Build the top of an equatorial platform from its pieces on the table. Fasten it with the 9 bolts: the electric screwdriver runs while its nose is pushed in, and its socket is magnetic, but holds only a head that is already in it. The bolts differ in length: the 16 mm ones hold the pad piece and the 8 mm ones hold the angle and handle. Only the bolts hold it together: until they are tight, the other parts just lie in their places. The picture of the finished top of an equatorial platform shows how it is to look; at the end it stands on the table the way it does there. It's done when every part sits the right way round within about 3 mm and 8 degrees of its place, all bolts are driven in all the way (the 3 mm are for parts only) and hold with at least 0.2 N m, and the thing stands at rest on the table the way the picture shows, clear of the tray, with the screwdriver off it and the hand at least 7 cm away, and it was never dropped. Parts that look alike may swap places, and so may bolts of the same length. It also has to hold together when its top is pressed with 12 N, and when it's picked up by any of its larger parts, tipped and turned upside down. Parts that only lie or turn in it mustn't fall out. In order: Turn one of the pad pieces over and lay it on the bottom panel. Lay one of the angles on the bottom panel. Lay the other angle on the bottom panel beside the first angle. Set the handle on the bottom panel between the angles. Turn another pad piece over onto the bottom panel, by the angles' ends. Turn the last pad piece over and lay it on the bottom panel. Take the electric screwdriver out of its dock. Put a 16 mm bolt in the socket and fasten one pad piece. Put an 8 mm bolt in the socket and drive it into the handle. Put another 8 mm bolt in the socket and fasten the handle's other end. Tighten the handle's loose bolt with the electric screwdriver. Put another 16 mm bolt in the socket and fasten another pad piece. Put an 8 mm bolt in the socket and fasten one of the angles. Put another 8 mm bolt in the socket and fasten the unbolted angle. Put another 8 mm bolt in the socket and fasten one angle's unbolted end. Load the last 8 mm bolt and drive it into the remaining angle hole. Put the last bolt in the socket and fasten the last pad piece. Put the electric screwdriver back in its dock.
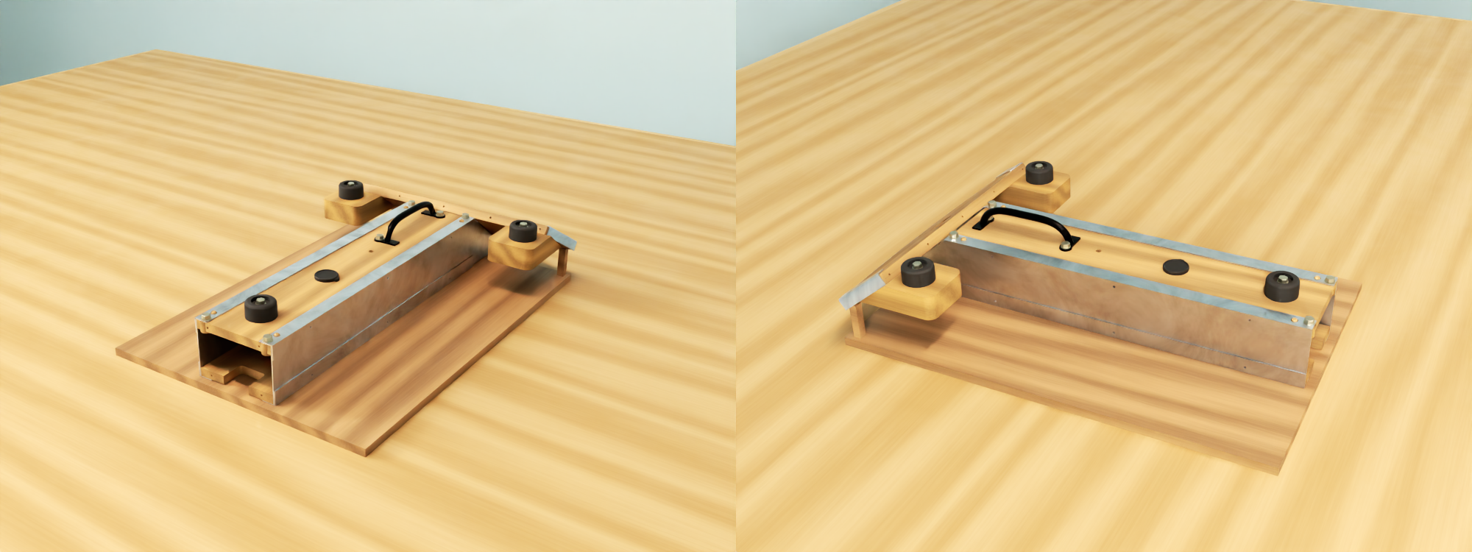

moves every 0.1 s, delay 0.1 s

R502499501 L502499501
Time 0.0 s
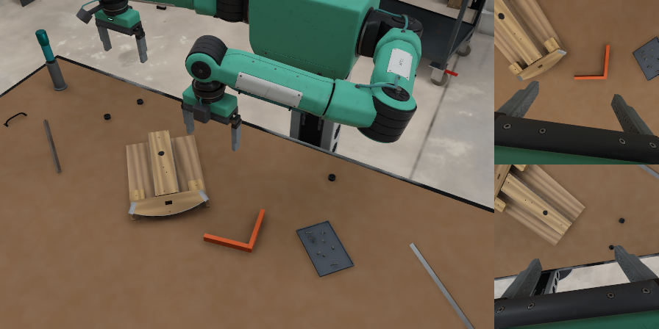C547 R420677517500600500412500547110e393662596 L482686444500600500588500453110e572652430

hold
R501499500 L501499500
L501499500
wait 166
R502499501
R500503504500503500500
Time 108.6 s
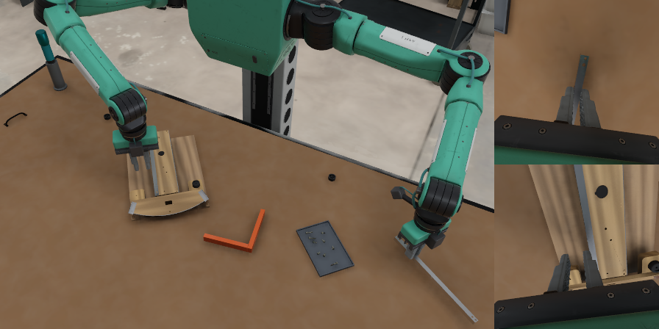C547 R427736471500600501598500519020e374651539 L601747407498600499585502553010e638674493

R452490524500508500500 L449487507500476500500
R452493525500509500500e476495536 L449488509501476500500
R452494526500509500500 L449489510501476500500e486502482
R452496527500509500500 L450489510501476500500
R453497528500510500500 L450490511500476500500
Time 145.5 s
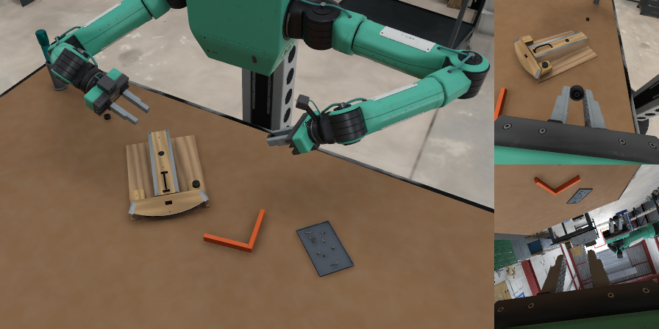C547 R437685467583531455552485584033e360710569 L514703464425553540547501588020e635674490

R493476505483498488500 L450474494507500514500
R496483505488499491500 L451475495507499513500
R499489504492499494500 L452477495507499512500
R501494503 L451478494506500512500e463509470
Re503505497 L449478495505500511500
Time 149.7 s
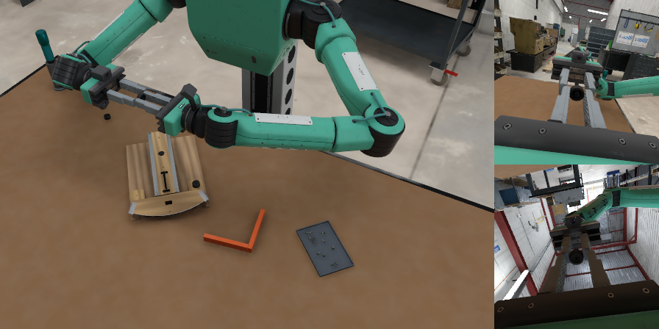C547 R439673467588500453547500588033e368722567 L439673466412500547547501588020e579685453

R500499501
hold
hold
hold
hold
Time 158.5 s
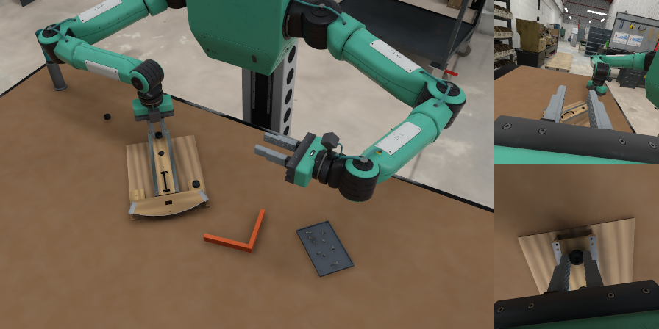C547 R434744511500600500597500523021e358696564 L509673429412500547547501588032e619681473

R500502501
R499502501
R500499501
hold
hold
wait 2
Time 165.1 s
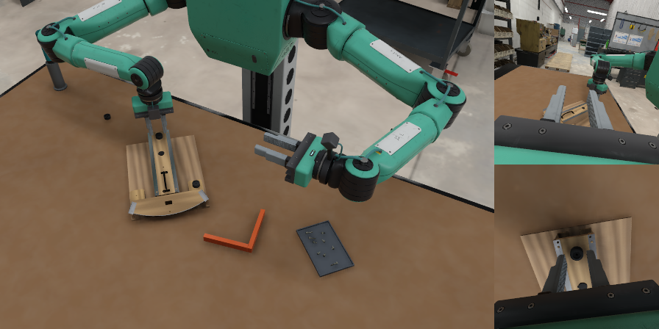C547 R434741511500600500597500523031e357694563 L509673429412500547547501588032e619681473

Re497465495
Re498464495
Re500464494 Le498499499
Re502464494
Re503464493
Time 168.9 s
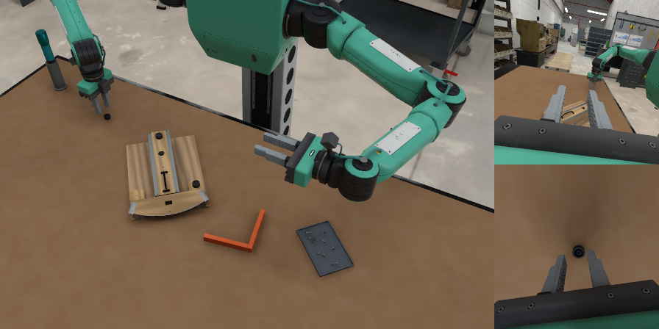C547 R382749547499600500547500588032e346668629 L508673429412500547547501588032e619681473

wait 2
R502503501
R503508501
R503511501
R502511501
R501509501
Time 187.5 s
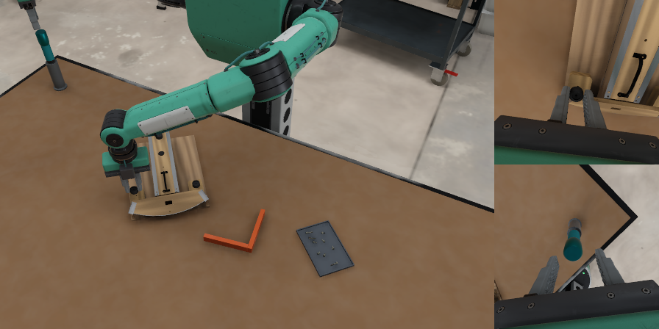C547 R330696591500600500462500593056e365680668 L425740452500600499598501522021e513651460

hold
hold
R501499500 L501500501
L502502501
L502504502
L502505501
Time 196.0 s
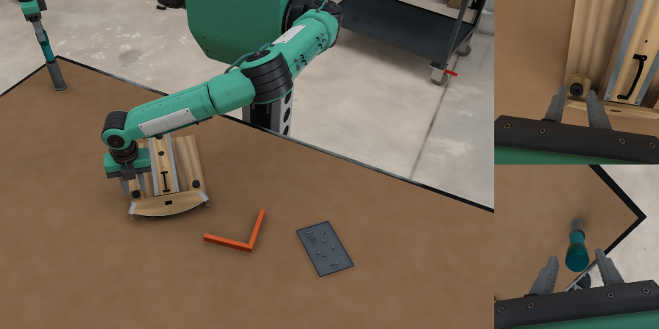C547 R332706590500600500462500593056e367678672 L426741453500600499598501522031e513652460

R502520500
R501521500
R500517501
R501513501
R502510501
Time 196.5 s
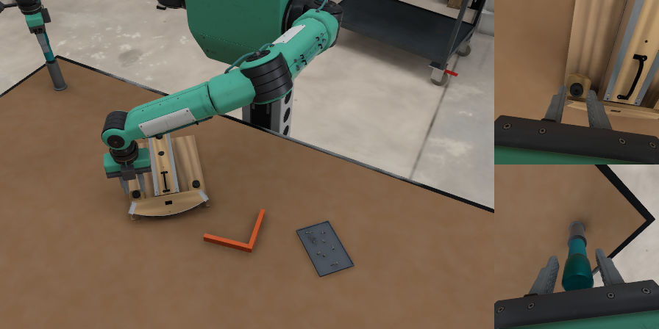C547 R332717590500600500462500593056e369678674 L426741453500600499598500522031e513652460

R501507500
R501505500
R501503500
hold
hold
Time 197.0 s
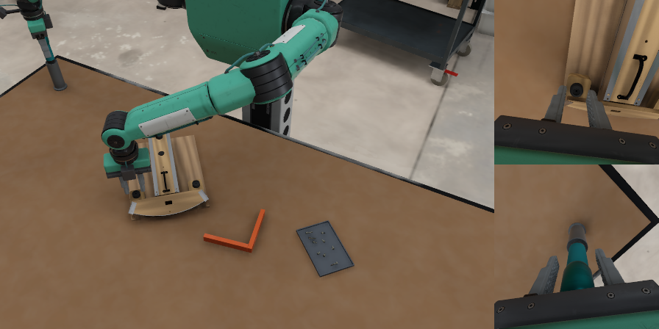C547 R332721590500600500462500593056e369678674 L426741453500600499598500522031e513652460

R501499501500500500460
R501499501500500500460
R501499500500500500460
hold
hold
hold
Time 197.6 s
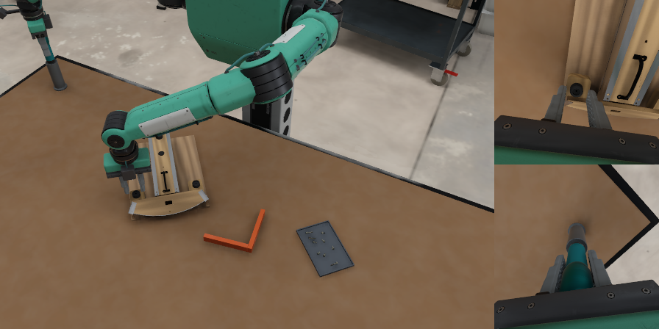C547 R332721590501600500462500593034e369677674 L426741453500600499598500522031e513652460

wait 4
L502498500
L503493500
L505487499
L516483497
L529481494500500500540
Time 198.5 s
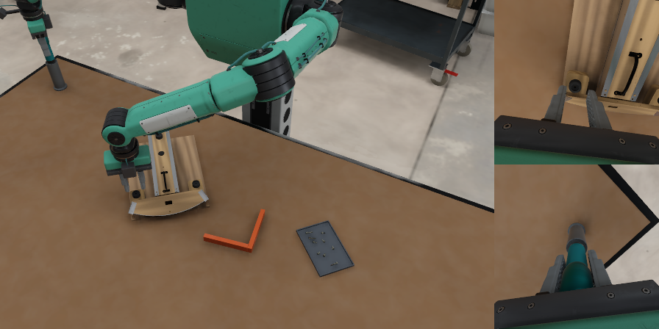C547 R332721590501600500462500593034e369677674 L427738453500600499598501522031e514651460

R502499500 L542482490500499500540
L550486487500499500540e544484490
Re500502499 L553489486500499500540
L554491486501499500533
L552493486501498500500
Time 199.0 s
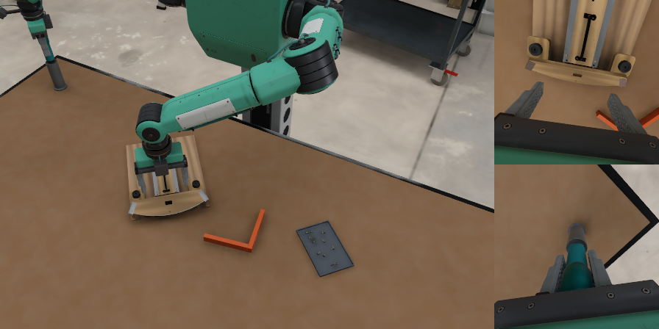C547 R332721590500600500462500593034e369678674 L451730446499600499597501523107e536642455

L552494485
L552495486500499499500
L554496487500498499500e546498504
Re499500499 L553497486
L552498486500499500500
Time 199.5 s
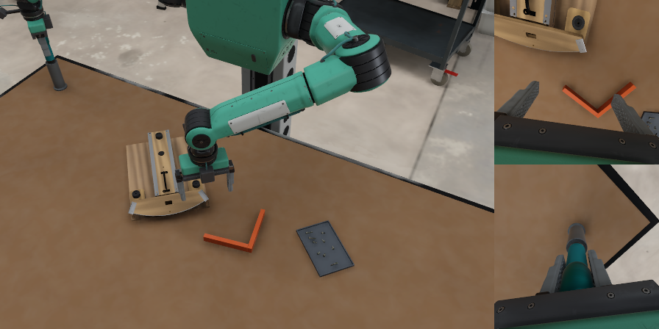C547 R332721590500600500462500593034e369679674 L479728438500600499597501526109e562640454

L552499487500499500500e550515506
Re499499499 L554501487500498499500
L554501487e547515512
Re499497500 L554501487500499500500
L554504487501498500500e547525515
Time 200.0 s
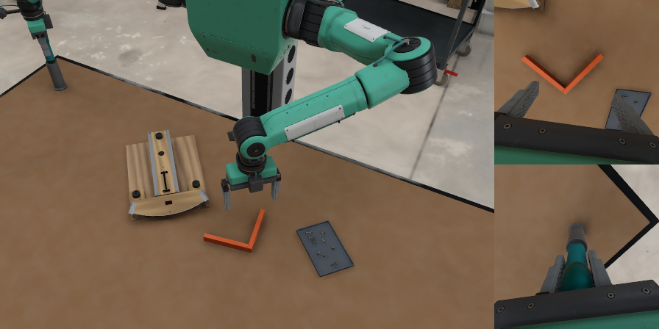C547 R332721590500600500462500593034e369679674 L507728431500600499596501528109e589644459

L553503486
L554506487500498499500
L553506488
L551507488500499500500
L549510488500499500500
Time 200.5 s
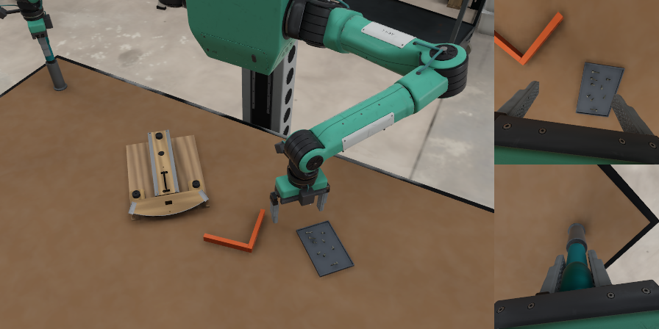C547 R332721590500600500462500593034e369677674 L535731424500600499595500531109e612655469

L540512489e521517515
L530513492500499500500
L518512495
L509511497500499499500
L504507499
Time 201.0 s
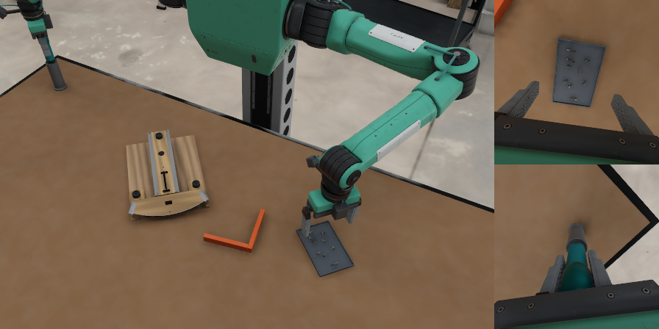C547 R332721590500600500462500593034e369677674 L552737419500600500595500532109e623662477

hold
hold
hold
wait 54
L500499500499497501500
L500499499499492501460
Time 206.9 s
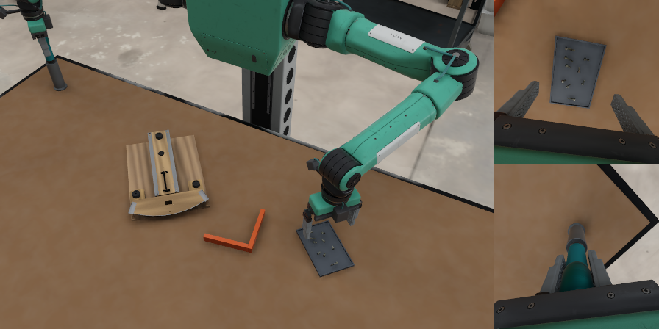C547 R332721590500600500462500593034e369677674 L552739419501600500594500533109e623663476

L501500498500485500460
L501500497500478500460
L501500496500472500460
L502500495500467500460e496496497
L502500495500465500471
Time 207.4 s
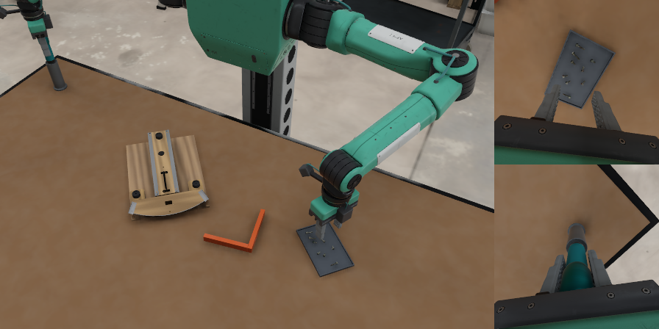C547 R332721590500600500462500593034e369677674 L552739417500600499579500561037e622663476

L502499495500464500500
L502500496500464500500
L502500495499465500500
L502500495499465500500
L501500495500464500500e496496496
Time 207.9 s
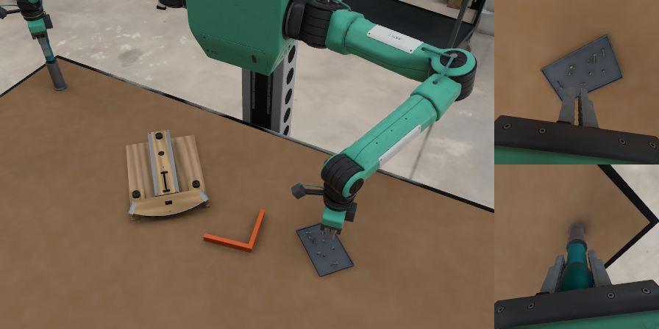C547 R332721590500600500462500593034e369677674 L553739414500600499525501597006e621662475

Re499502499 L501501495500464500500
L502501495500464500500e496497497
Re499506499 L503501496500464500500
L501499495499465500500e496495497
L502503496500465500500
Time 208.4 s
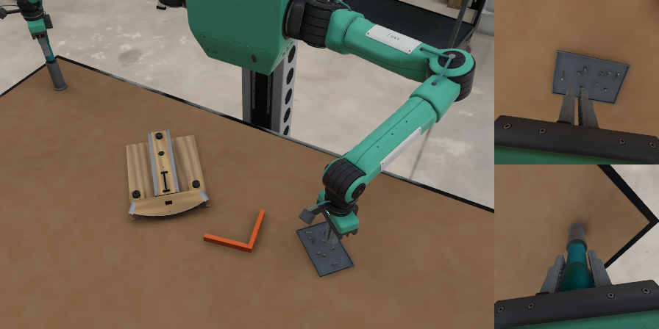C547 R332721590500600500462500593034e369677674 L553739411500600499459501591006e619662474

L502501495500465500500
L503503496500464500500
L502502496500464500500e496498497
L501503496500464500500
L501503496499464500500
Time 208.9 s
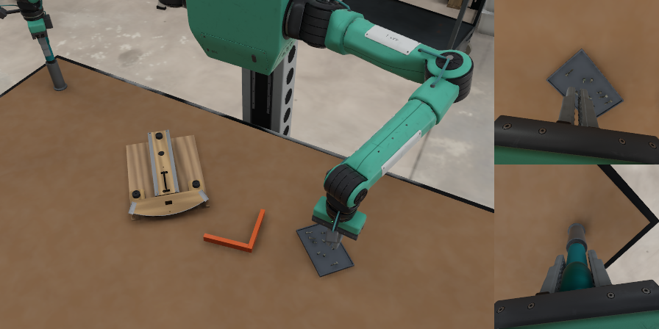C547 R332721590500600500462500593034e369677674 L554741409501600500411501546006e618661472

L501504496499465500500
L501503497500465500500
L501504497500464500500
L502504497500464500500
L502504498500464500500
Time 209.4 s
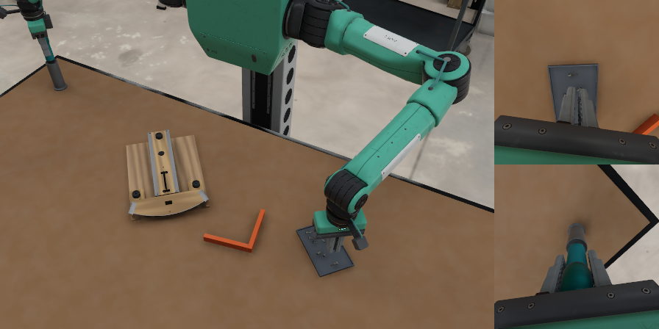C547 R332721590500600500462500593034e369677674 L554743407500600500402500481006e617662471

L501504499500464500500
L501504498500465500500
L501504498500465500500
L501505499500464500500
L501506500500464500500
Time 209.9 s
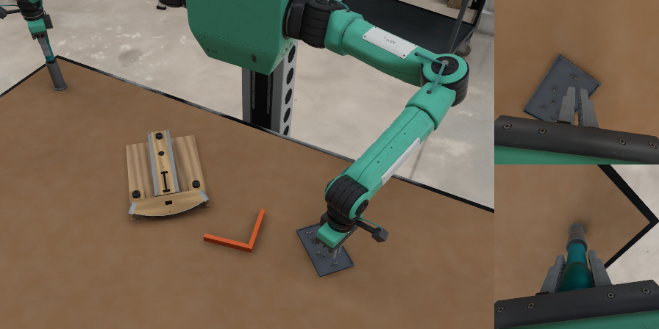C547 R332721590500600500462500593034e369677674 L554745406500600500434500425006e616663470

L502506500500464500500
L502505500500465500500
L501505500500465500500
L500505500500467500500e496498497
Re499504499 L500504500500471500500
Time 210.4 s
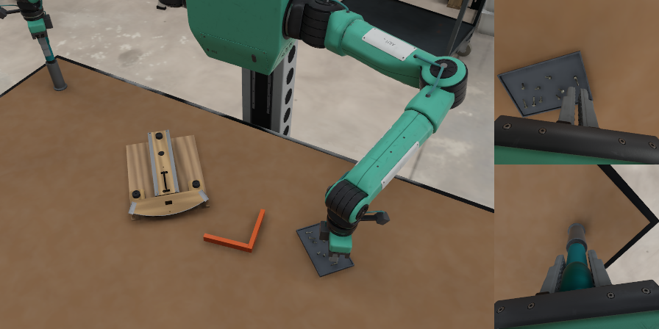C547 R332721590500600500462500593034e369677674 L555749405500600500495500400006e615664470

L501502500500477500500e497499498
L501502501500483500500
L500500500499488500500
L501501501500494500500
L501500500500498500500
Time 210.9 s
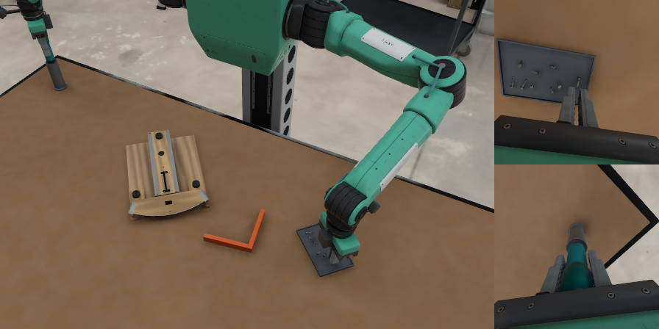C547 R332721590500600500462500593034e369677674 L554751405500600500534500406006e615664469

hold
hold
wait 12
L501500501
L501502501500501500500
L501504501
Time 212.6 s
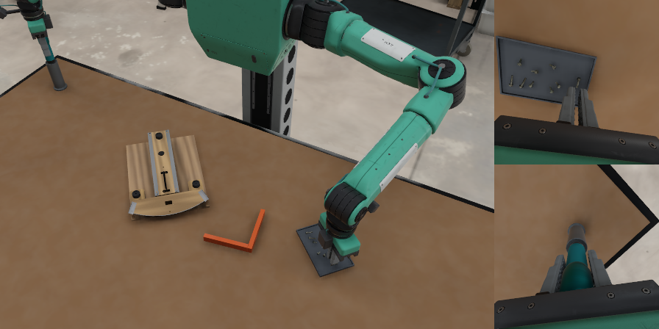C547 R332721590500600500462500593034e369677674 L555751405500600500536500407006e615664469

L501505501500501500500
L501505501
L500505500500501500500
L500505500
L501504500
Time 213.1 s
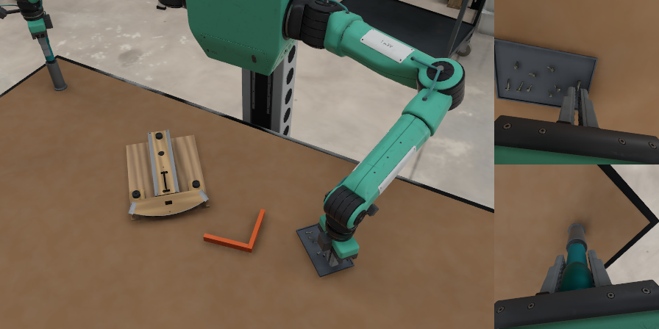C547 R332721590500600500462500593034e369678674 L554754405500600500534500406006e614665469

L502504501
L501504501
L501504501
L500503500
L500503500
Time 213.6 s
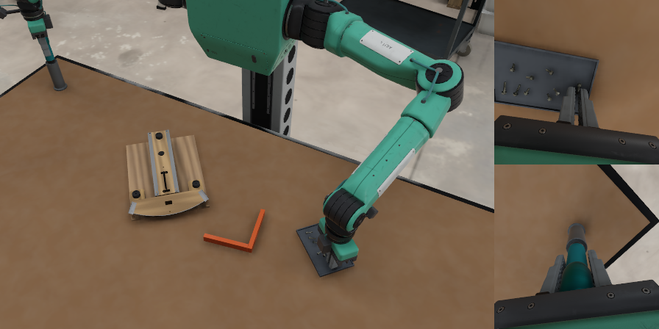C547 R332721590500600500462500593034e369677674 L555756405500600500534500406006e614665469

L500502501
L501502501
L501502501
L501502500
R501499500500500500500 L501499500
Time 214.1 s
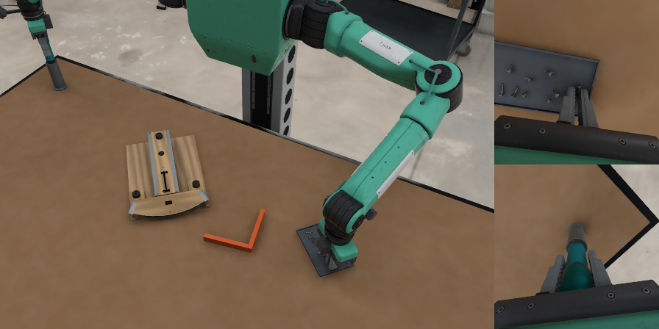C547 R332721590500600500462500593034e369677674 L555758405500600500534500406006e613666468

hold
hold
hold
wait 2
L500500501500500500497
hold
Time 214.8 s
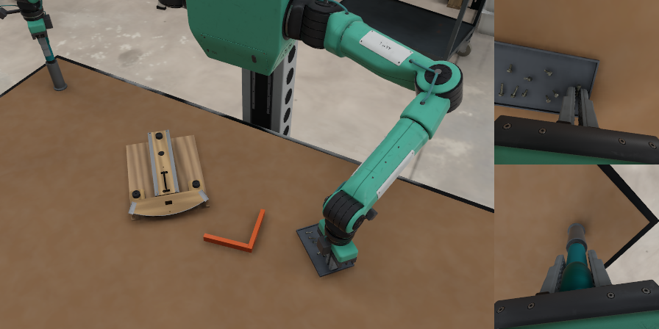C547 R332721590500600501462499593034e369677674 L555757405500600500534500406003e613666468

hold
L501500500
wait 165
R501497501 L501498501
R501491501e500492500 L501492501e500492500
R501482501e499483499 L500483500e499483499
R501474501e499475499 L500476500e498476499
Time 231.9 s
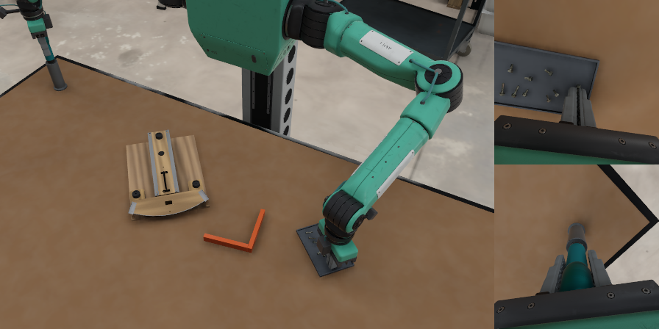C547 R332720590500600501462500593034e369677674 L555756405501600500534500406002e613665468

R501470501e499471499 L501472501e499472499
R501469500e499469499 L501470501e499470499
R501470500e499470498 L501471500e499471499
R500473501e499474499 L501475500e499475499
R500479501e499481499 L500480501e499481499
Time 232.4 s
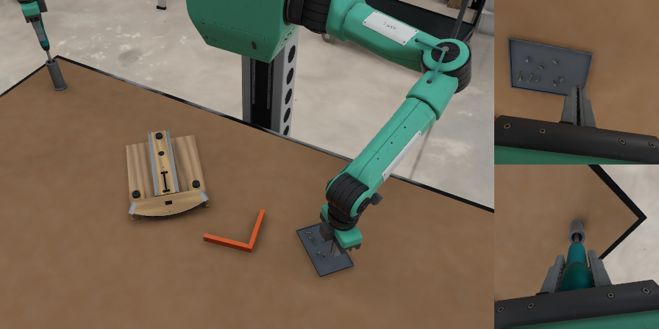C547 R332705590500600500462500593034e369662674 L555742405500600500534500406002e613650468

R501487501 L500488501
hold
hold
R501498500
hold
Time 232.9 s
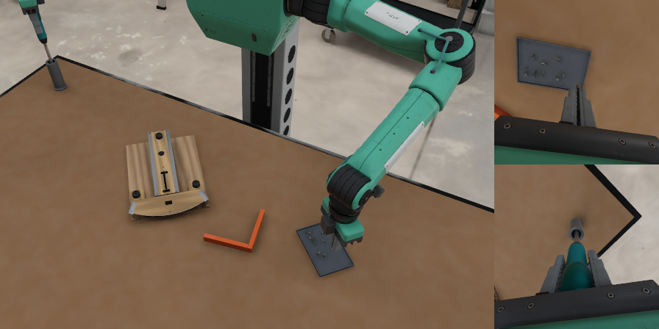C547 R332700590500600500462500593034e369657674 L554736405500600500534500406002e613645468

hold
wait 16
R501493501 L500499502500503501500
R501486501 L497499503501508503500
R500475501 L493499505503514505500
R500465500 L490500508504520506500
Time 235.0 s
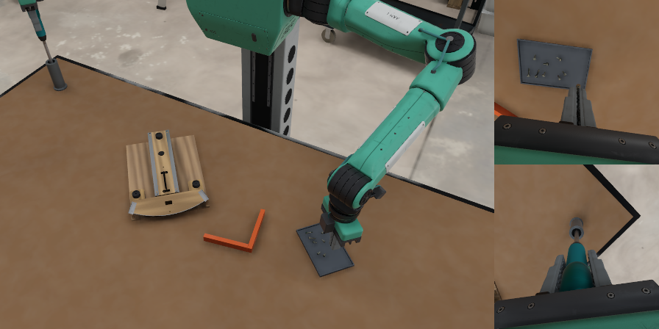C547 R332697590500600500462500593034e369657674 L553736406498600501526502404002e614646469

R500466486 L486500510504526508500
R499475467 L483499511503530511500
R502483453 L482499511503532513500
R510487449 L482499511502533514500
R518488450 L482499512501532514500
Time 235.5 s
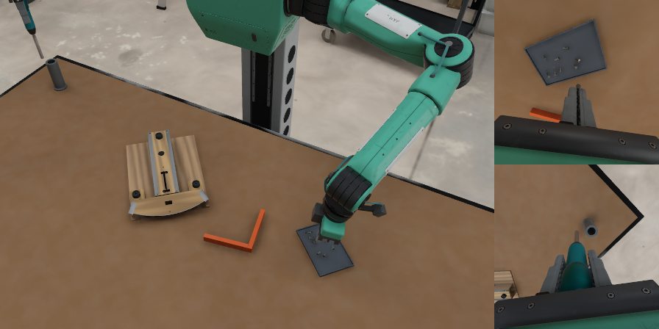C547 R332683575500600501462499593034e360654662 L545736411483598513473508404002e613649468

R523489452499499500500 L483498513500531515500e497504497
R526490454e482491459 L483498513498531516500
R527491454500499500500 L482498512497531517500e496507497
R528493456500498500500 L482499512497531518500
R529492457 L482497511496530519500
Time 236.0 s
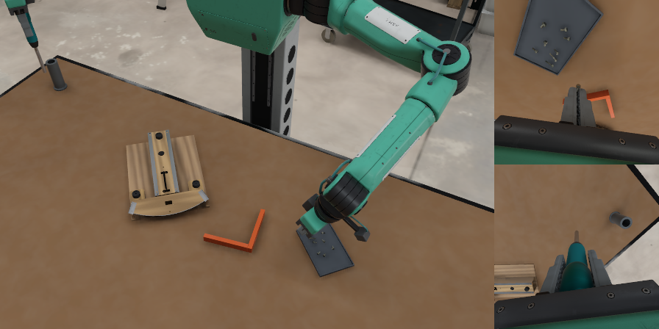C547 R345679549500600501461499592034e350649641 L535736417468591525424491435002e613652468

R532494459 L484499512494529519500
R534493459499499500500e492489455 L483497512493528520500
R534494460499498500500 L483497512493527521500
R534494460 L483498512492527522500
R534496461500499500500e500491452 L483499513491526522500
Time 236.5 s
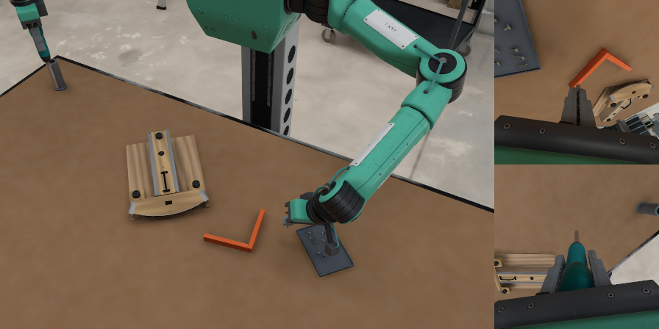C547 R362676526500600500459500591034e345644617 L525735423453580537412456484002e611657467

R535496461500499500500 L482498513490525522500e495514497
R535496463500499500500 L483497512489524523500
R536496463499498500500 L482494511488523525500
R536498463 L483497512487522525500
R538498463500499500500 L483496512486521525500
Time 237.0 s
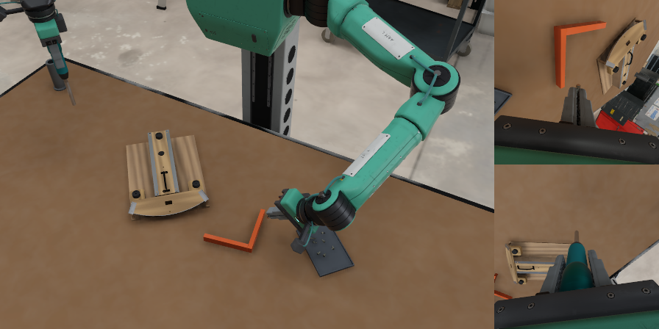C547 R382675503500600501456499590034e347639587 L514734430440564548447423536002e609666466

R539498463500499500500 L483496512486519526500
R539499464499498500500e517493453 L483497512486518526500
R539499464 L484497512485517527500
R539498465499499500500 L483496512484516527500
R540497465 L483496512483515528500
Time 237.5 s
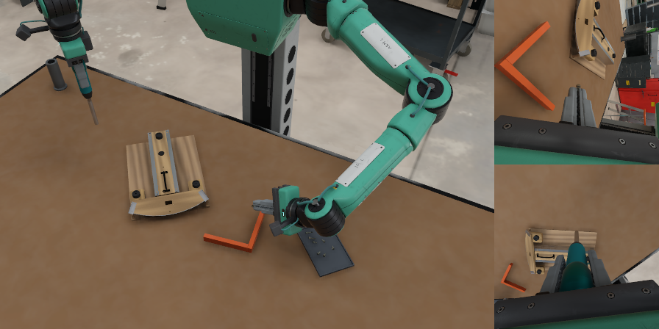C547 R401676484500600501455499589034e354636566 L506733435431548554497423564002e607672466

R540496466500499500500 L483496512483514528500
R540497468500498500500 L483497512483512528500
R541498469e532495462 L482497512483511528500e489519499
R541499469499499500500 L483496511483509528500
R541499468499499500500 L484496511483508527500
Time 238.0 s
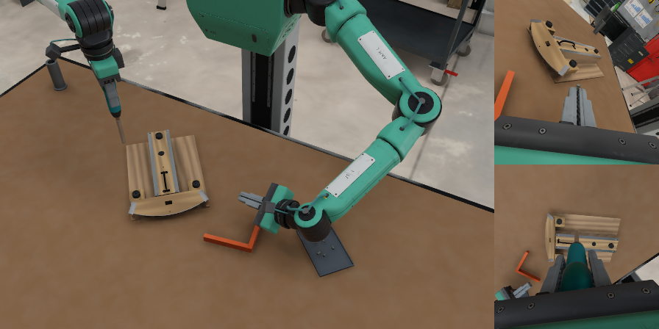C547 R424675466500600501453499588034e370634543 L497732441425528560546459578002e604682467

R542501469499498500500 L486497510485506524500
R542503471 L489497508488504519500
R543502472499499500500 L492497506491502514500
R544501473499499499500 L495497504494501510500
R545501475 L497498503496501505500
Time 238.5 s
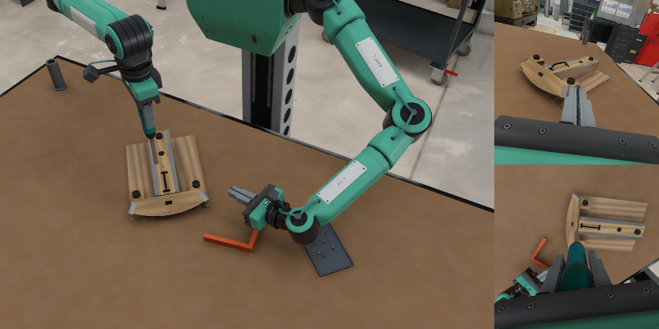C547 R447677449500600501451499587034e391633525 L491731444422514561561497579002e601691468

R545503478499499500500
R546505481499498500500 L499499502500500500500
R549507484
R548508491500499500500
R546509499500499500500
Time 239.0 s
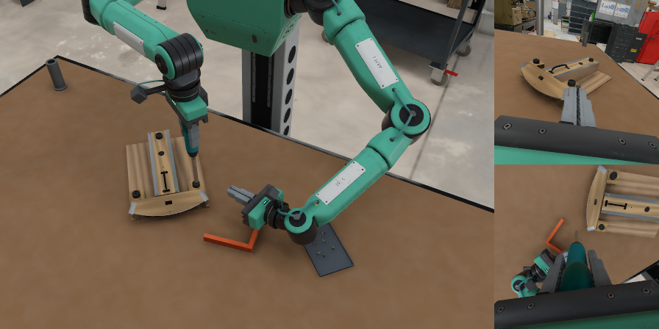C547 R476681437500600501449499586034e421635512 L490731444422513561562500579002e600692469

R537508508499499500500
R526507516499499500500
R516506518
R509504516
R504502510
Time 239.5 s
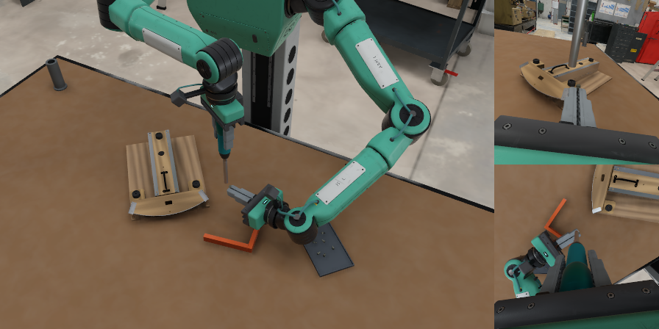C547 R489685442500600500448500585034e426637511 L490731445422513561562500579002e600692469

hold
hold
R499498502500499500500
hold
hold
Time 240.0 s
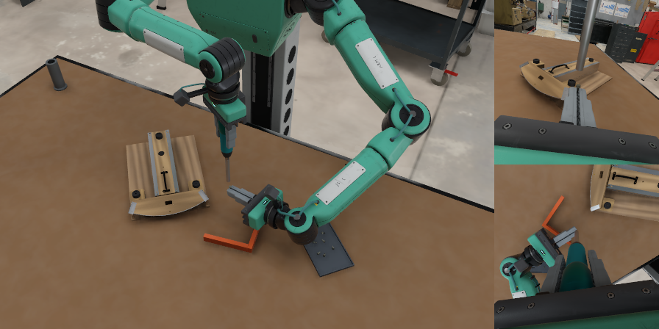C547 R489686444500600501447500585034e425637511 L490731444422513561562500579002e600692469

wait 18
R501500502
R502502502
R503503502
R502503502
R502503502
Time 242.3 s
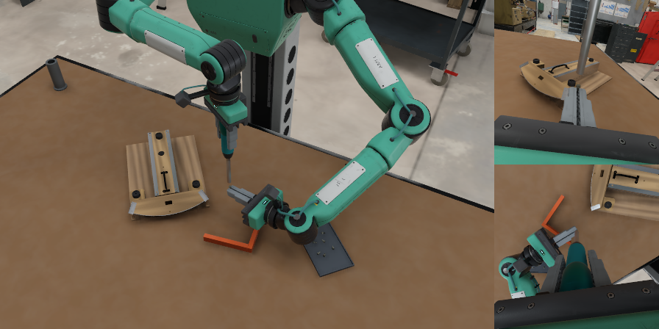C547 R490687444500600501447500585034e425638511 L490731445422513561562500579002e600692469

R501503502
R501503502
R500503502
R500503502
R499502502
